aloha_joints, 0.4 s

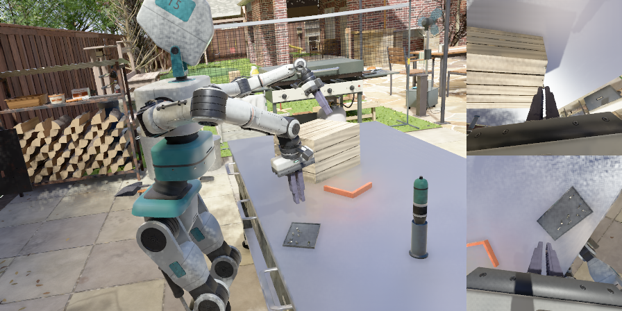R joints 107 42 -123 104 -79 54 114, 469 -160 853, 7 20 -98, -85 -50 -17, 9. L joints 75 68 -55 63 -89 79 148, 588 531 991, 47 -21 -86, 41 91 0, 6. Torso joints 338. Base. Camera 546 -1351 1380, -22 93 -29, 97 20 -11
[1.301, 1.178, -0.957, 1.092, -1.545, 1.378, 2.574, 0.05, 1.871, 0.727, -2.148, 1.823, -1.372, 0.948, 1.998, 0.07, 0.338, 0.000, 0.000, 0.000]

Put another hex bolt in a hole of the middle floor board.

[1.288, 1.181, -0.960, 1.096, -1.541, 1.362, 2.577, 0.00, 1.841, 0.639, -2.199, 1.765, -1.422, 1.056, 2.405, 0.08, 0.336, 0.000, 0.000, 0.000]
